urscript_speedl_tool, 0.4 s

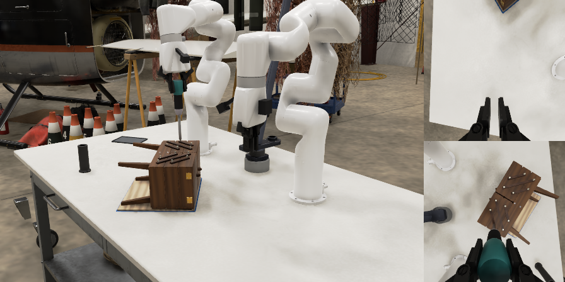R -126 274 1681, 12 97 -21, -88 0 -47, 37. L 98 354 1229, 0 100 -1, 62 1 78, 12. Camera 635, 0 27 96, 100 2 0

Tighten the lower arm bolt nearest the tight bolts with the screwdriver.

speedl(in_tool([-0.010, -0.002, 0.023, 0.00, 0.00, 0.00]), a=5) # right
rq_move(178) # right
speedl(in_tool([0.000, 0.000, 0.000, 0.00, 0.00, 0.00]), a=5) # left
rq_move(220) # left
